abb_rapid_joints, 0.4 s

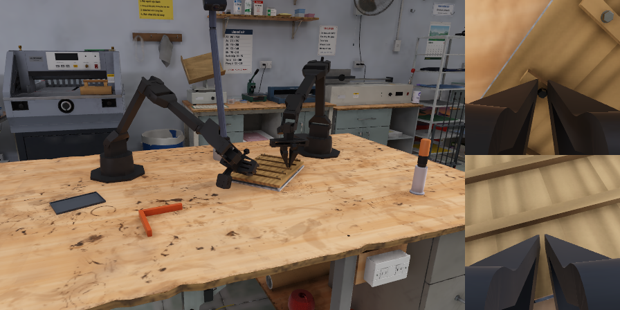R joints 44 37 86 57 59 -107, 330 -4 796, -37 65 -67, 87 49 0, 4. L joints 52 12 110 0 57 -140, 291 175 804, 0 0 -100, -21 -98 0, 7. Camera 1417 -471 1230, -90 33 -29, 34 94 1
T_ROB_R: MoveAbsJ [44.1,36.5,85.9,57.1,58.9,-107.5], vmax, fine, tool0;
T_ROB_R: g_MoveTo 3.6;
T_ROB_L: MoveAbsJ [52.1,12.2,110.3,-0.2,57.4,-140.2], vmax, fine, tool0;
T_ROB_L: g_MoveTo 6.6;

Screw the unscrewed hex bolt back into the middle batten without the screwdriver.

T_ROB_L: MoveAbsJ [52.1,12.2,110.3,0.1,57.5,-160.1], vmax, fine, tool0;
T_ROB_L: g_MoveTo 28.3;
